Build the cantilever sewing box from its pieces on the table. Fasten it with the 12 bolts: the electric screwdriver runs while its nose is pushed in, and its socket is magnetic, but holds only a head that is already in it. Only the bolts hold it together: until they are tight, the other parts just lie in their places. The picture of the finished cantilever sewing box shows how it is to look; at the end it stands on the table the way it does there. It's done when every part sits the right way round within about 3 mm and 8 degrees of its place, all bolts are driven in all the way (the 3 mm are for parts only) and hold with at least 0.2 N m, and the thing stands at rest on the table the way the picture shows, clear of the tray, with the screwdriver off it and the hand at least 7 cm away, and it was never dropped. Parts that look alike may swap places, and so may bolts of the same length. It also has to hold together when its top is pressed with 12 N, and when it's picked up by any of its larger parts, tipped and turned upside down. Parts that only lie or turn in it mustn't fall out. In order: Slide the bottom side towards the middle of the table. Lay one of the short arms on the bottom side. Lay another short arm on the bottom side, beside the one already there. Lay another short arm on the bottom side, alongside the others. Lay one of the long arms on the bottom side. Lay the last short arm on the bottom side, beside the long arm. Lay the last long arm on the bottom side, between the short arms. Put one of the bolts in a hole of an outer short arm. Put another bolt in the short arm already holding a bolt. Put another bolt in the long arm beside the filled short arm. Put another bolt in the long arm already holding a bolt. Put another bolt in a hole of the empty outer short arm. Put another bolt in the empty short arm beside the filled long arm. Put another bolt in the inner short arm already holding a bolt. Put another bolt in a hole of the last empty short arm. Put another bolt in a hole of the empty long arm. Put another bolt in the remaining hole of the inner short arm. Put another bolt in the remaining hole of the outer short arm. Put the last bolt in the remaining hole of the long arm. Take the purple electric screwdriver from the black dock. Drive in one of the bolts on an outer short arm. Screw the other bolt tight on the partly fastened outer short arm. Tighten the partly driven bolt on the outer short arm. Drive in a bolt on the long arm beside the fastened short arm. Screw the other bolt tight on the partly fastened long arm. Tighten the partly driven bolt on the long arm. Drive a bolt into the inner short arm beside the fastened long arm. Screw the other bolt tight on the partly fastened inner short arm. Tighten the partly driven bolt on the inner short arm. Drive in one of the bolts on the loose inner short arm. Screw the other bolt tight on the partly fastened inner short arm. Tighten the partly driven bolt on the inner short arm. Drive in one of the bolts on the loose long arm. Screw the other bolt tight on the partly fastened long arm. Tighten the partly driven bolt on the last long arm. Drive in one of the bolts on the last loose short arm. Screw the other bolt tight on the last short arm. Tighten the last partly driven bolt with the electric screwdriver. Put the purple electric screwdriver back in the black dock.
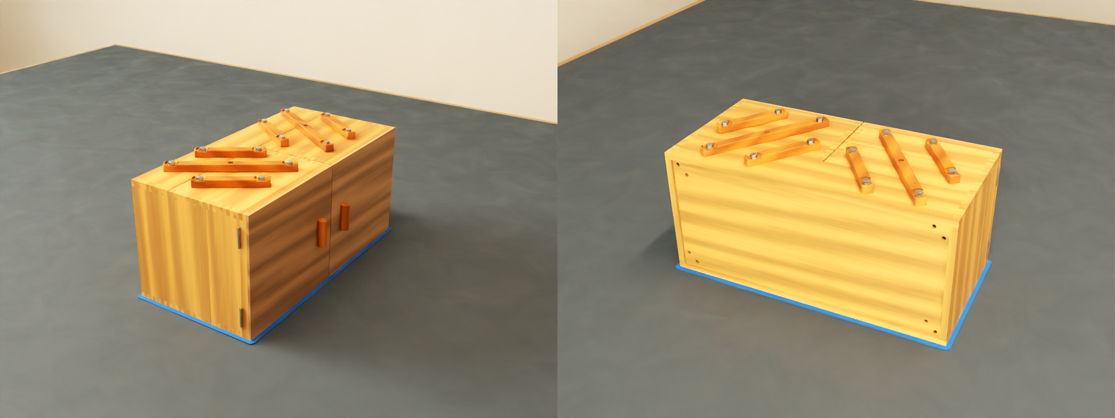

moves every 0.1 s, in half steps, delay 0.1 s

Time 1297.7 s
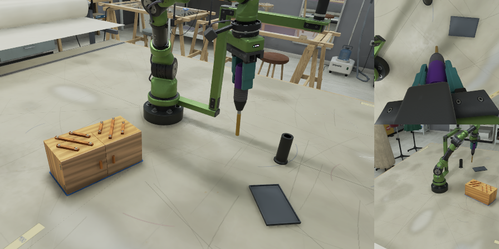C531 R546570429512599505541500409037e484528478

R575500514505472490500
R575500514505472490500
R573502516508472492500
R577506522506474492500
